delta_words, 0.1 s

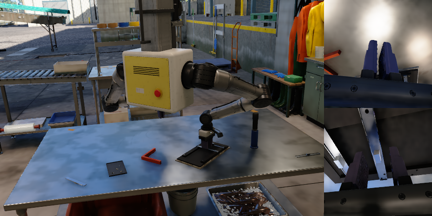R 227 769 1635, 0 100 0, -65 0 -76, 36. L -39 660 1883, 0 100 -1, 92 0 39, 8. Base. Camera 819, -2 31 95, 100 5 0

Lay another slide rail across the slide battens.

R up 23 tipaway 0 L right 0 tipaway 0 open 1 B500500500
